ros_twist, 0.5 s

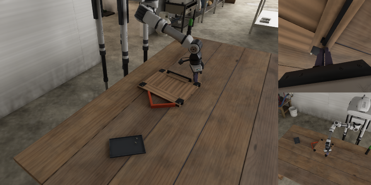R 769 -284 31, 15 11 -98, -57 82 0, 5. Base. Camera 1030 -1300 672, -45 66 -60, 83 56 0

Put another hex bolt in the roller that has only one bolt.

twist: {linear: {x: -0.003, y: 0.000, z: -0.006}, angular: {x: 0.00, y: -0.01, z: 0.00}}
gripper: {position: 0.012}
cmd_vel: {linear: {x: 0.000, y: 0.000}, angular: {z: 0.000}}
